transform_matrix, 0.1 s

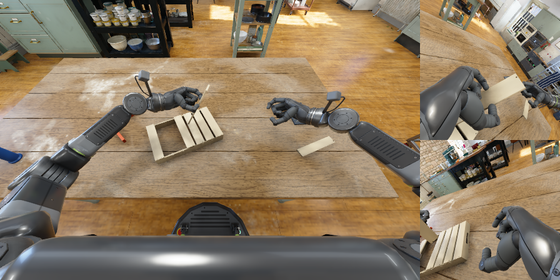R 484 -226 907, 1 88 -48, 100 -3 -4, 30, tips 16 16 107, 16 78 108, 6 44 74, -10 40 66, -21 39 60. L 496 30 951, -24 -93 -27, -97 21 11, 19, tips 16 -23 107, 17 -69 108, 6 -45 63, -10 -43 56, -22 -42 51. Base. Head 0 53. Camera 105 -1 1321, 53 0 -85, 0 -100 0
right matrix: 0.050 0.999 0.007 0.484 0.477 -0.030 0.878 -0.226 0.878 -0.040 -0.478 0.907; gripper: 0.030; thumb: 0.016 0.016 0.107; index: 0.016 0.078 0.108; middle: 0.006 0.044 0.074; ring: -0.010 0.040 0.066; little: -0.021 0.039 0.060
left matrix: 0.045 -0.971 -0.237 0.496 -0.288 0.215 -0.933 0.030 0.957 0.110 -0.270 0.951; gripper: 0.019; thumb: 0.016 -0.023 0.107; index: 0.017 -0.069 0.108; middle: 0.006 -0.045 0.063; ring: -0.010 -0.043 0.056; little: -0.022 -0.042 0.051
base: 0.000 0.000 0.000
head: 0.001 0.931

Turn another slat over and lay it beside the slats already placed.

right matrix: -0.052 0.998 0.040 0.465 0.587 -0.002 0.810 -0.271 0.808 0.066 -0.585 0.882; index: 0.016 0.078 0.107; ring: -0.010 0.040 0.065
left matrix: -0.085 -0.953 -0.290 0.492 -0.369 0.301 -0.879 0.038 0.925 0.033 -0.378 0.944; gripper: 0.005; thumb: 0.016 -0.030 0.104; index: 0.018 -0.061 0.105; little: -0.021 -0.041 0.052
